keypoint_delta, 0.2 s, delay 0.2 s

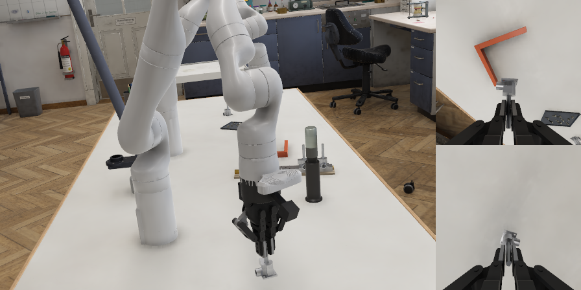R 42 508 901, 0 100 0, -84 0 -54, 10. L 134 475 1787, 14 96 24, -90 2 44, 7. Camera 623, -3 31 95, 100 10 0

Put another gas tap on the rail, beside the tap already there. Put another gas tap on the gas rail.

R500500500492500495508500505 L471517414566483512543483506
